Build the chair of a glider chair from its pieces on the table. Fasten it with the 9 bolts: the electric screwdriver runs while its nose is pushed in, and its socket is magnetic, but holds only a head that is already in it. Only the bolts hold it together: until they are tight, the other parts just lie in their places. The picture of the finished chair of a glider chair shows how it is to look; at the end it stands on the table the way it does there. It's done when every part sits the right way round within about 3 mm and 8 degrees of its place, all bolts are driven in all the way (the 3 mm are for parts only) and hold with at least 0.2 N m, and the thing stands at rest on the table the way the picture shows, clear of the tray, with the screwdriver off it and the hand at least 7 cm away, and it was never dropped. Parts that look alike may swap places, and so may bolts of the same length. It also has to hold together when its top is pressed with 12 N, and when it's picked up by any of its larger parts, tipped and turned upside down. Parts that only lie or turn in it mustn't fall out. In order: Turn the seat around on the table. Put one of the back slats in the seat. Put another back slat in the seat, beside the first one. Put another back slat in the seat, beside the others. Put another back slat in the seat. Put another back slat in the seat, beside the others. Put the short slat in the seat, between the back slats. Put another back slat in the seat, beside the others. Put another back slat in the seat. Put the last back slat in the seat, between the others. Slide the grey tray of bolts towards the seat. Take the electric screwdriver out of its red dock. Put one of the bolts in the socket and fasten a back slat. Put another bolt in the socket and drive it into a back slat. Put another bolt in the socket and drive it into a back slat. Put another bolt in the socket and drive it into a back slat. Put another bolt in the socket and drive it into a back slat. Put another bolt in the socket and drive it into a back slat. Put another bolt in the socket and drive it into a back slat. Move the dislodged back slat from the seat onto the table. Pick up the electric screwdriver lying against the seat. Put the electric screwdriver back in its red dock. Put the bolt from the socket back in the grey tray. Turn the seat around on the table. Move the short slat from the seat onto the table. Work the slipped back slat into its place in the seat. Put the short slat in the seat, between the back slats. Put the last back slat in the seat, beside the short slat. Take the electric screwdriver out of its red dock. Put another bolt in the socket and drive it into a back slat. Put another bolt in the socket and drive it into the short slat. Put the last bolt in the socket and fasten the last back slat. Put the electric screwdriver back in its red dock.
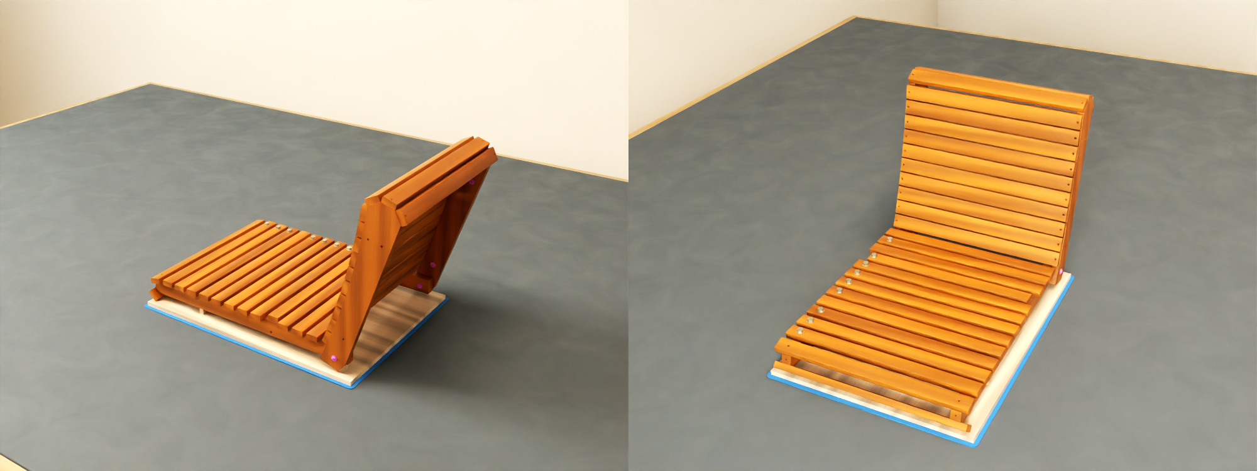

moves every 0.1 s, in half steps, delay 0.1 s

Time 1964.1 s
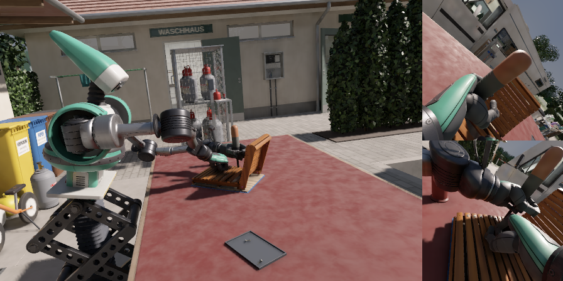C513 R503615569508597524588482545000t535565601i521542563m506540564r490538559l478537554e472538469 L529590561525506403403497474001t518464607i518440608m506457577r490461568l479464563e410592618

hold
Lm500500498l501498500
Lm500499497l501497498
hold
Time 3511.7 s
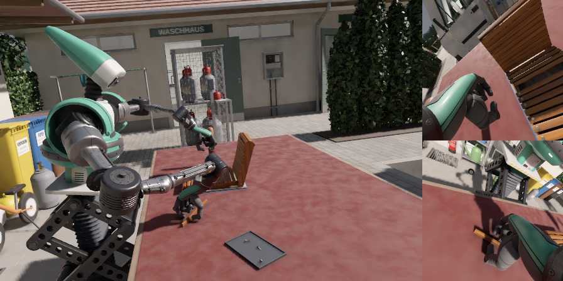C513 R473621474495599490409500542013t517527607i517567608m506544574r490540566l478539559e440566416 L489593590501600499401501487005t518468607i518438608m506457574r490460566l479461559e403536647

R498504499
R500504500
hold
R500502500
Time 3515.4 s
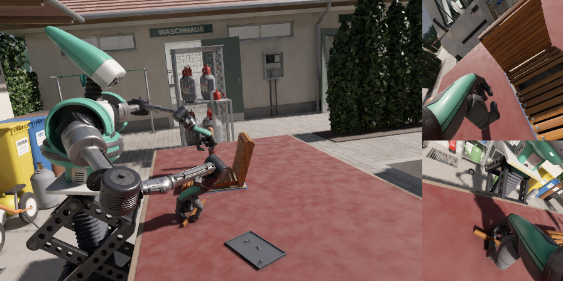C513 R473622474495599490409500542000t517536606i519553608m506544564r490541557l479541552e439567416 L489593590501600499401501487005t518468607i518438608m506457574r490460566l479461559e403536647

Rr500501499
R500498500r500502499 L500498500
R500484500 L499488497
R499468502 L502474494
R499450509501498496500 L502462487499500502500
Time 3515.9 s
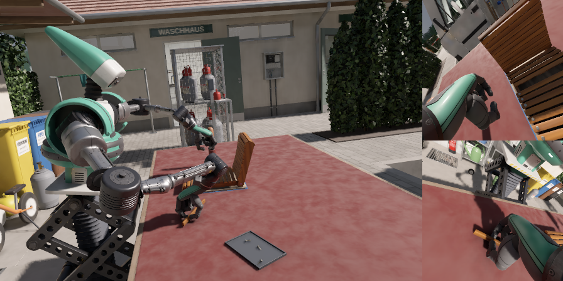C513 R473619474495599490409500542000t517536606i519553608m506545563r490543556l478542551e440566416 L489591589501600499401501487005t518468607i518438608m506457574r490460566l479461559e403536646

R500440522500498486500 L503454481497500505500
R500440548501494469500t501504499 L504446472496500507500
R500448574500492457500 L505438463496500507500t500503500i500497500
R500456591500490445500 L506436454496500509500t500505500i500495500
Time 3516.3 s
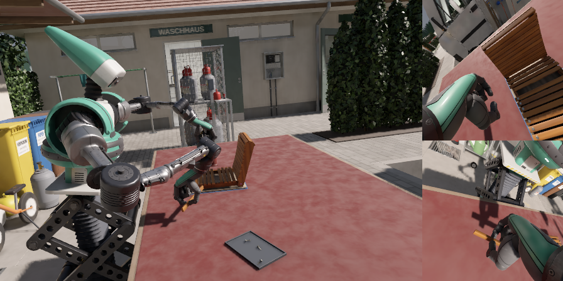C513 R473609481510599490409513539000t517536606i519553608m506545563r490543556l478542551e440564416 L490582585498600497401497487005t518468607i518438608m506457574r490460566l479461559e406534646

R500462595501490441500 L509436446495500511500
R500464595501490441500 L510440437494500513500e561472468
R501466597501490441500 L509448432491498513500
R501466597502488439500 L510460430491498513500
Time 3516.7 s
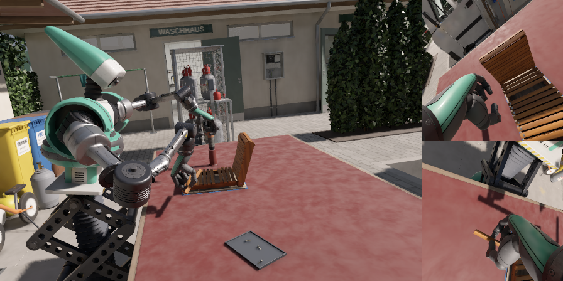C513 R475601500548587491419548533000t518536606i519553608m506545563r490543556l478542551e446565422 L491570573490599493401489487013t517472607i518433608m506457574r490460566l479461559e416530641

R501472597501488441500 L509476432493500514500
R503474590501490443500 L510492437494500513500
R503476583501490448500 L507508445495500511500e541494467
R500478574500490452500 L503526459495498508500
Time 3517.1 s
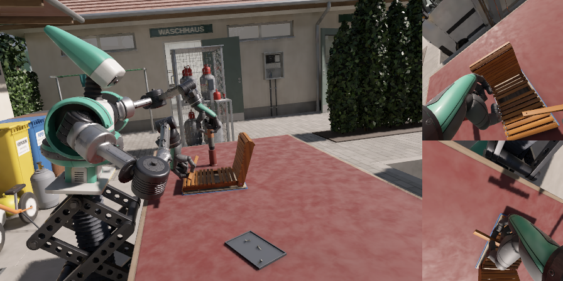C513 R477594519579561496442576528000t518536606i519553608m506545563r490543556l478542551e455567436 L493566560481597489403479487013t518473607i518433608m506457574r490460566l479461559e428527633

R499480564500492460500 L500534471
R501482553500494467500 L497538483
R504486545500494471500 L495534492
R503490535499496476500 L495528497
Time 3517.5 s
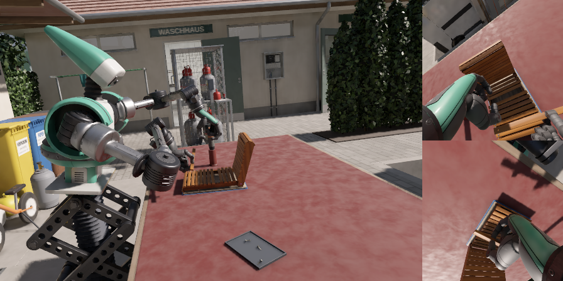C513 R478589531592538500463589526000t518536606i519553608m506545563r490543556l478542551e460567449 L493572555478597487404476487013t518473607i518433608m506457574r490460566l479461559e432528629

R501492524499496483500 L495520497
R501494513501498491500 L497510498
R499498504 L498504499499500502500
hold
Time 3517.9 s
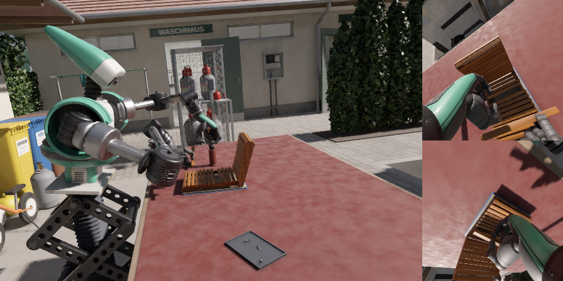C513 R478587536596528502472593525000t518536606i519553608m506545563r490543556l478542551e462566455 L492576554478597487404476487013t518473607i518433608m506457574r490460566l479461559e432530630

hold
hold
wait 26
L491498499498502499500
L481498500497502498500
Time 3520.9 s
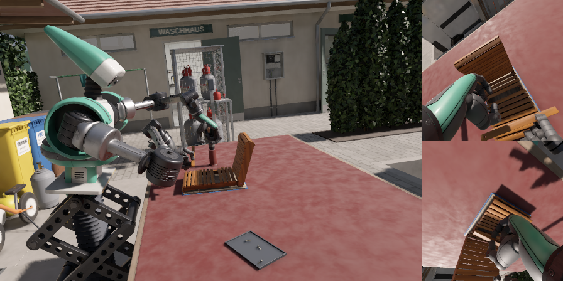C513 R478588536596528502472593525000t518536606i519553608m506545563r490543556l478542551e462566455 L492576554478596486404476487013t518473607i518433608m506457574r490460566l479461559e432530630

Rt502505498 L467498500495502497500
L456500498494502498500
L451502494494502498500e473500523
L451508494494502498500
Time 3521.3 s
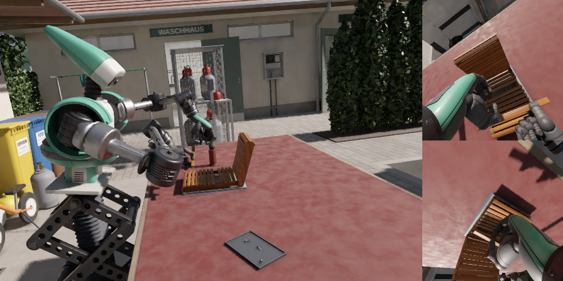C513 R478588536596528502472593525000t518536606i519553608m506545563r490543556l478542551e462566455 L485576554479596483403477490013t518473607i518433608m506457574r490460566l479461559e428531633

L456524490494502498500
L463542488494504498500
L474542488
L487526494498500499500
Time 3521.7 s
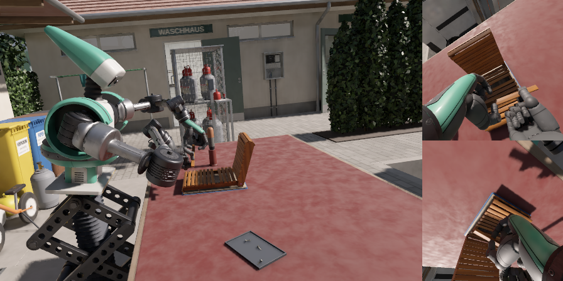C513 R478588536596528502472593525000t518536606i519553608m506545563r490543556l478542551e462566455 L477582552480596480403478492013t518473607i518433608m506457574r490460566l479461559e424533636

L497512498498500499500
L498508499
L499506497
hold
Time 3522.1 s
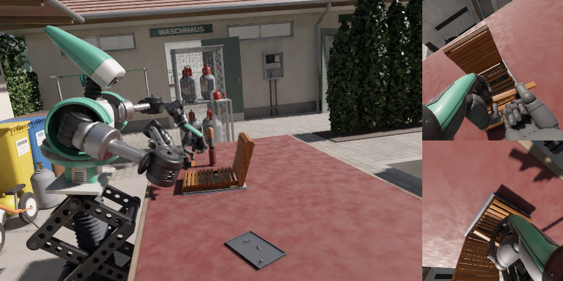C513 R478588536596528502472593525000t518536606i519553608m506545563r490543556l478542551e462566455 L476585551481596479403479493013t518473607i518433608m506457574r490460566l479461559e423535637

hold
Lt500499500i500501500
Lt500495500i500505500
hold
Rt500504498 Li500505500
